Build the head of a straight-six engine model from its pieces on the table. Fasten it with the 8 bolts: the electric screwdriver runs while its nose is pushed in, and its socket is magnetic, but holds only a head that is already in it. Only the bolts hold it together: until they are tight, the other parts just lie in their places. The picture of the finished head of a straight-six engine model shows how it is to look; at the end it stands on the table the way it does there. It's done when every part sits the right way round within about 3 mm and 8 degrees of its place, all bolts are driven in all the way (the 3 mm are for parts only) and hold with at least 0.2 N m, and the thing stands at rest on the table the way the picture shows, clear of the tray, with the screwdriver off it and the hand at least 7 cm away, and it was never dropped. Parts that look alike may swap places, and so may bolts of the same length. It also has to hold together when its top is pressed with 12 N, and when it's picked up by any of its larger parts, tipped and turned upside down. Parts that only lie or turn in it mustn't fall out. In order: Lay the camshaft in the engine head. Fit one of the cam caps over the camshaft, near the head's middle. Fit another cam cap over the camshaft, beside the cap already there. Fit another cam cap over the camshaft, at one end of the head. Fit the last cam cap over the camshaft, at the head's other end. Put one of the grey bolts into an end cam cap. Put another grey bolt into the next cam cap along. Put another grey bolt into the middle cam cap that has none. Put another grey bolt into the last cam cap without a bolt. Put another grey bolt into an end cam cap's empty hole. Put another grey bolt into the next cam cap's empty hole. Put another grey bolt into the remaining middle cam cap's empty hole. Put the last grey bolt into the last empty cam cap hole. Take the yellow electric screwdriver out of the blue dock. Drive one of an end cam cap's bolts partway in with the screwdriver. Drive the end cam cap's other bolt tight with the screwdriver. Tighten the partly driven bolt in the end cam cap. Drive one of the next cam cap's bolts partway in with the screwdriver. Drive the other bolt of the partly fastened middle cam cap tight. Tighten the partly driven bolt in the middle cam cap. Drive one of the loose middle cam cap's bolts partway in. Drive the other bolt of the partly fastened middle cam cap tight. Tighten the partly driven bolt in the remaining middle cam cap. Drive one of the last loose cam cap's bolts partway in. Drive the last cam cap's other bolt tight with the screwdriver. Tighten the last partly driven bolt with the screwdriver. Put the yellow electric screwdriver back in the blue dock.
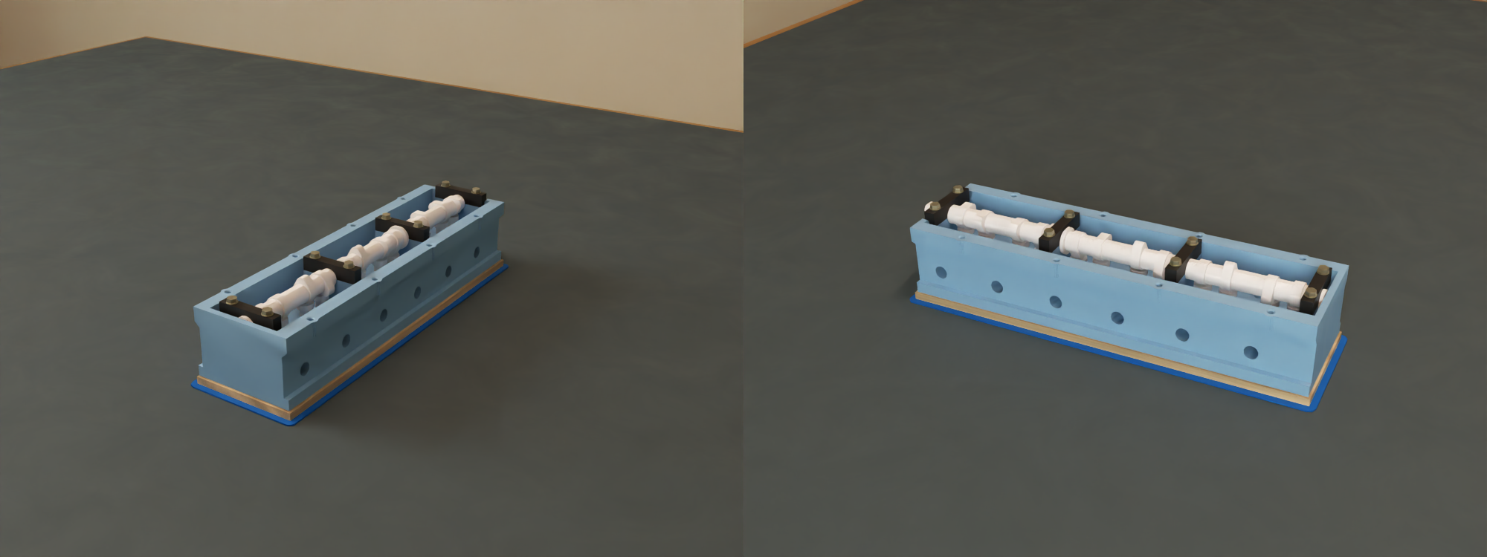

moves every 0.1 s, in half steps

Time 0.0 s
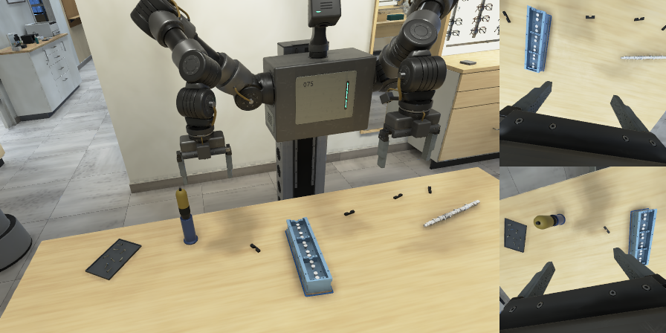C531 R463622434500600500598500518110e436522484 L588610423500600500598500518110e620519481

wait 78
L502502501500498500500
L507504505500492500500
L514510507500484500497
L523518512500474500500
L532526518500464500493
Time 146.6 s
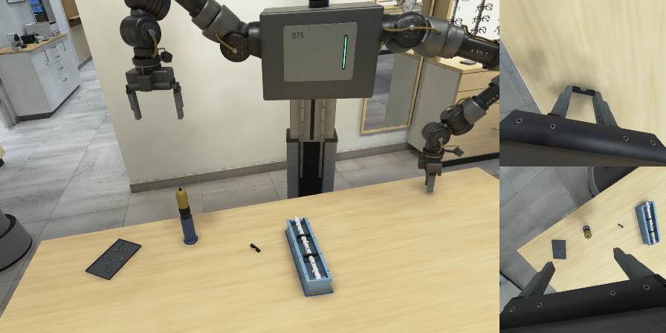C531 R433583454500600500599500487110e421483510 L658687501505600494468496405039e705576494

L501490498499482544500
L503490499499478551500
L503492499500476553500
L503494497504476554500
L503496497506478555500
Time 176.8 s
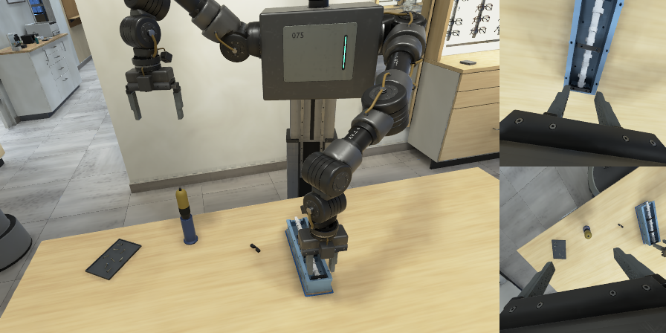C531 R433583454500600500599500487110e421483510 L534672395500600500600500509046e576577431

L544462520500516500504
L561462526500522500500
L573462532502528501500e611474463
L580462537502532501500
L582464537502532501505e603468479
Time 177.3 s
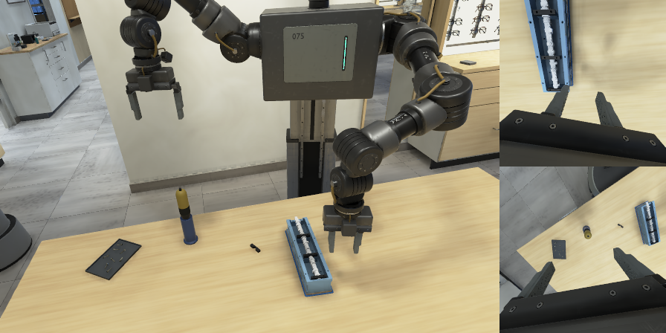C531 R433583454500600500599500487110e421483510 L552661403500600499599500485050e603571421

L582462539500534500500e595456485
L581464541501534498507e584446489
L584466544503534499500
L584466544503534499500e587462501
L584466544503534499500e583458506
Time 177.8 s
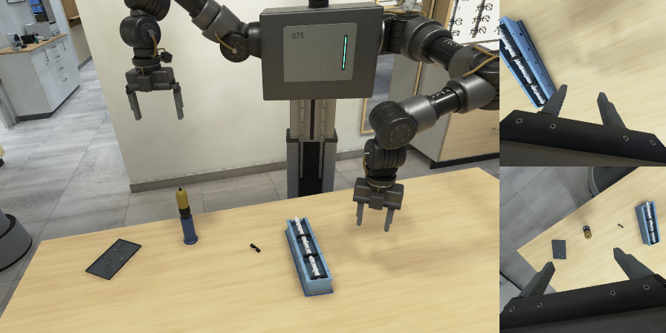C531 R433583455500600500599500487110e421483510 L573651413500600499590500456057e627560419

L585466543503534499503e576444508
Re500498500 L585466541503534499500
L585468541503534499500
L582464539502532501500
L582470539503532499500
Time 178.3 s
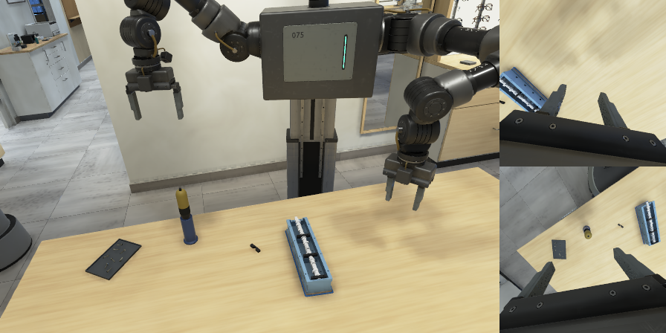C531 R433583455500600500599500487110e421483510 L595642424499600499572500431060e648549423

L571470533501528498500
L560474528501524498500
L544480520503516499500
L529486514502512501500
L514492507500506500500
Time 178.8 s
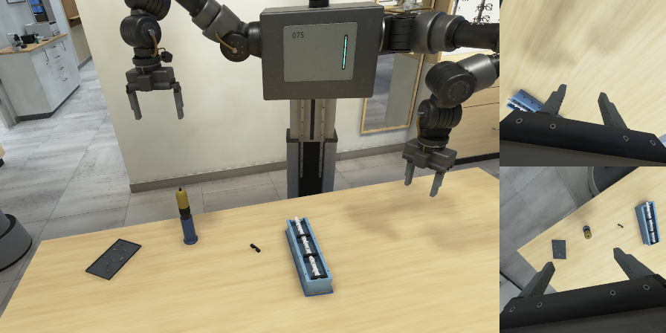C531 R433583455500600500599500487110e421483510 L608636430499600500559500420060e663544430

hold
hold
hold
hold
hold
L502500501
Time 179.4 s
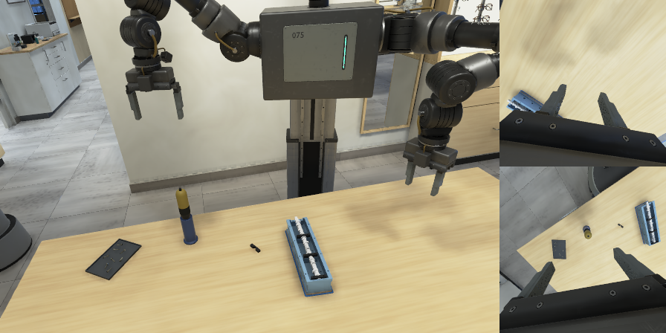C531 R433583454500600500599500487110e421483510 L608636430500600500559500420060e663544431

hold
hold
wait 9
R497498501498502499500
R490496503
R486494504496504499500
